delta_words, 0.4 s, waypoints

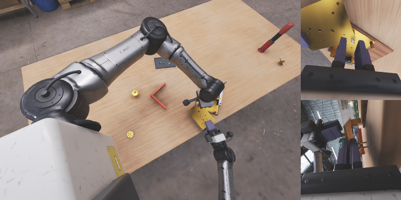R 325 663 127, -31 -1 95, 0 100 1, 3. L 281 615 233, 13 99 4, -10 -3 99, 20. Base. Head 62 68. Camera 702, 0 93 37, 100 0 0

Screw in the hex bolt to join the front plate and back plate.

R right 0 tipaway 0 close 2 L right 11 down 24 away 6 tipnear 1 cw 19 tipleft 8 close 4 B500500500
